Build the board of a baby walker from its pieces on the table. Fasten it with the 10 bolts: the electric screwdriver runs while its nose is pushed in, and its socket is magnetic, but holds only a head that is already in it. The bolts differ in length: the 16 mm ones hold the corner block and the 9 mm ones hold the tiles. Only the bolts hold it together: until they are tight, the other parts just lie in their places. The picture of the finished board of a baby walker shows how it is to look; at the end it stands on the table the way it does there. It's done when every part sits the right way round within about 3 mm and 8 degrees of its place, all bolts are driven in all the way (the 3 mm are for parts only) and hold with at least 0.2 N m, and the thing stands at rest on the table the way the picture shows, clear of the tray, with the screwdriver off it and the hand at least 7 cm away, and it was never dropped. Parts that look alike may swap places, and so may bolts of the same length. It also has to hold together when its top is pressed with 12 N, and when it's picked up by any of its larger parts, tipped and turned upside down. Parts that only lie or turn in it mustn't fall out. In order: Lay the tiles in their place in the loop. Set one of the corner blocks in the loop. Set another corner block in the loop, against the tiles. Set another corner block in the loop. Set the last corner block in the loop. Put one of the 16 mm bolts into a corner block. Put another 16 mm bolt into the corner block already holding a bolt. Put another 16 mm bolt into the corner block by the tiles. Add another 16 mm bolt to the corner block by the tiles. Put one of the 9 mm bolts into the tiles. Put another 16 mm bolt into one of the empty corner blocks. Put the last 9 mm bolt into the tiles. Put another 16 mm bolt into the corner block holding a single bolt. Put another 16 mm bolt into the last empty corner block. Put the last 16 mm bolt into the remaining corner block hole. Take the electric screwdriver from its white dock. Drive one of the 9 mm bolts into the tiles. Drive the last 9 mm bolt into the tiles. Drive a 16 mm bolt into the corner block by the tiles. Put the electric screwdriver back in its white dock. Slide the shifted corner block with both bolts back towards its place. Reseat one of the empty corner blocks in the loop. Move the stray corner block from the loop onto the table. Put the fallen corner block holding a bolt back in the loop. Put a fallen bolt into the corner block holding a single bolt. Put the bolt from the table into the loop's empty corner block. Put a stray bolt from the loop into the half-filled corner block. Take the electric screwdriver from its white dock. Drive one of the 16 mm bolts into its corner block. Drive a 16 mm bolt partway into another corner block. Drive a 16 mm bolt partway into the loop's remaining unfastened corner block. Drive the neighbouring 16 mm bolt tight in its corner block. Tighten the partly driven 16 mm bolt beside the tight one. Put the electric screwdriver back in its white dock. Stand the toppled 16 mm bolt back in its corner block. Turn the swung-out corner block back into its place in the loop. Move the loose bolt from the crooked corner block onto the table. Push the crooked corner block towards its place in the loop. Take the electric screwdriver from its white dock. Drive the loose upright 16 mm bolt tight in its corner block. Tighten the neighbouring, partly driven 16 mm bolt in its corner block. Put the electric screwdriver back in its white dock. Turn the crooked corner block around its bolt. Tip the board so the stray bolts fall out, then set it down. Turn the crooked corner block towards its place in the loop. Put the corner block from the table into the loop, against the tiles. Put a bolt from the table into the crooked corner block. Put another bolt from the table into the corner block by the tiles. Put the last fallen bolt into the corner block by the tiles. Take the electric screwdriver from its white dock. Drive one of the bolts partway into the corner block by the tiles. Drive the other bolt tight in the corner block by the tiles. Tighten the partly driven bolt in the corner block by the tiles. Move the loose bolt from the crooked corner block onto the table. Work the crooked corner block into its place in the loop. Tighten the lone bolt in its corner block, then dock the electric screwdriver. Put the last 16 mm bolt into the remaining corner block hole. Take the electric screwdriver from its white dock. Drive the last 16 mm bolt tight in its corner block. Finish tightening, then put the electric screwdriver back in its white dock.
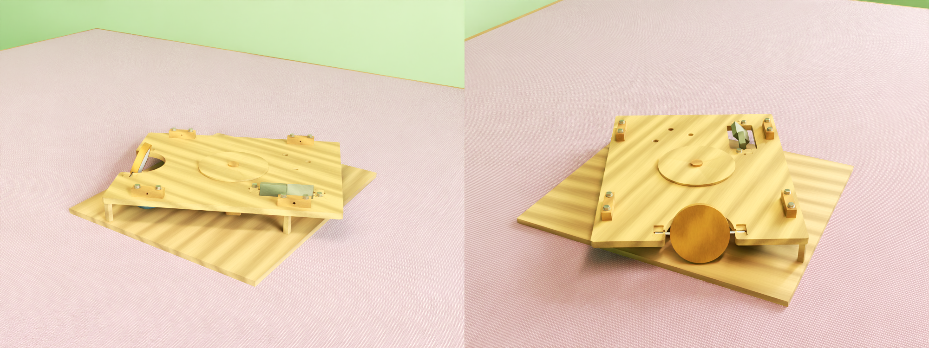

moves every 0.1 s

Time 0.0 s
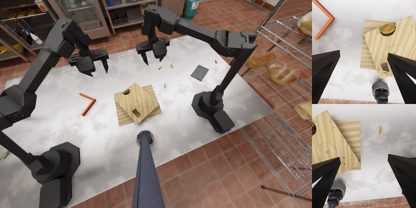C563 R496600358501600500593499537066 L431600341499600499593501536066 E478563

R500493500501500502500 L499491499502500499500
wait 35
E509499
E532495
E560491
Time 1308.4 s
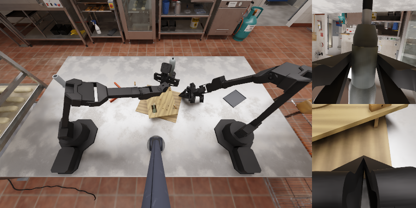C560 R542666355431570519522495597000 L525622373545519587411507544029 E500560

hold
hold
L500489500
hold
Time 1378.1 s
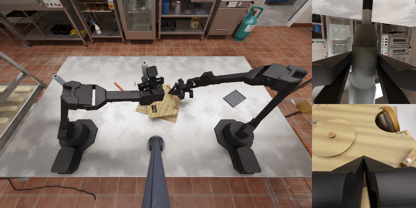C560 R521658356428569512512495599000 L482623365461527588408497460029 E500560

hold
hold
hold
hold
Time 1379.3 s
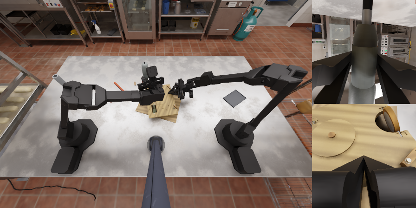C560 R521658356428569512512495599000 L482623365461527588408497460029 E500560

hold
hold
hold
hold
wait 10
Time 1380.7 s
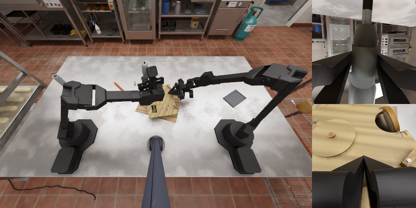C560 R521658356428569512512495599000 L482623365461527588408497460029 E500560

hold
hold
hold
hold
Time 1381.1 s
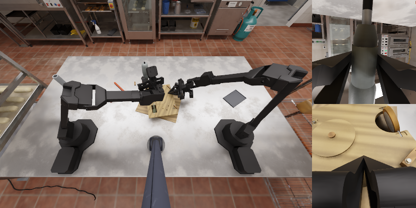C560 R521658356428569512512495599000 L482623365461527588408497460029 E500560

hold
hold
hold
hold
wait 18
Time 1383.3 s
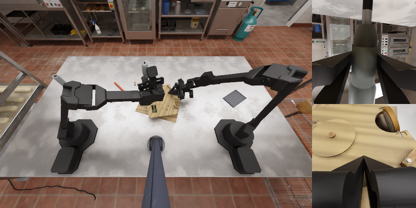C560 R521658356428569512512494599000 L482623365461527588408497460029 E500560

hold
hold
hold
hold
L499490502
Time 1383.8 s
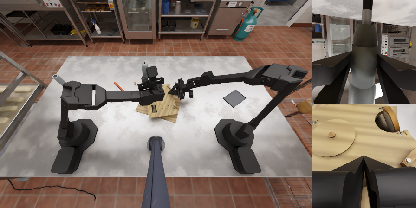C560 R521658356428569512512494599000 L482623365461527588408497460029 E500560

L499488500503500498500
L498484498504500497500
L497481495506500496500
L496481492508499495500
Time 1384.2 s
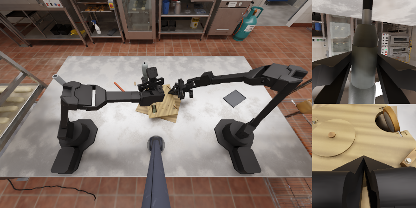C560 R521658356428569512512494599000 L482623364461525589408498460029 E500560

L496486491508499497500
L497491491508500498500
L498493492507500499500
L499494494505500499500
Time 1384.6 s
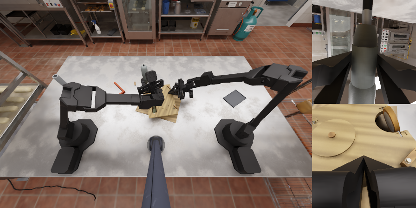C560 R521658356428569512512494599000 L482623362461519590408502460029 E500560

L499497496
L499500497500500500500
L500503497
L500505497498500500500
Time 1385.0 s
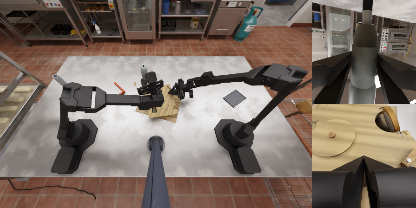C560 R521658356428569512512494599000 L481623361461518590409503460029 E500560

L499508497
L499509497497500501500
L500509498
hold
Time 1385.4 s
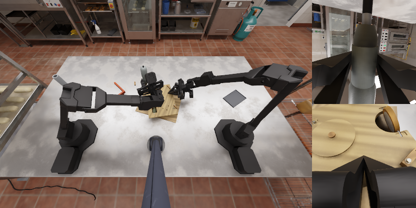C560 R521658356428569512512494599000 L481624361461518590409504459029 E500560

L502506498498500501500
L502504499498500500500
hold
L502504498
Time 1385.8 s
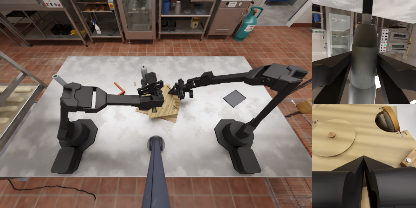C560 R521658356428569512512494599000 L481624361461518590409503460029 E500560

L502505498
hold
hold
hold
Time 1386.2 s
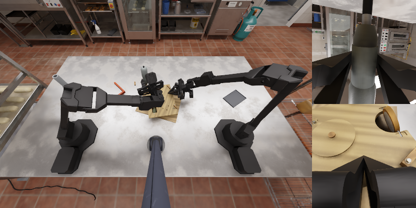C560 R521658356428569512512494599000 L482624361461518590409503460029 E500560

L501506498498500500500
L500508498
hold
hold
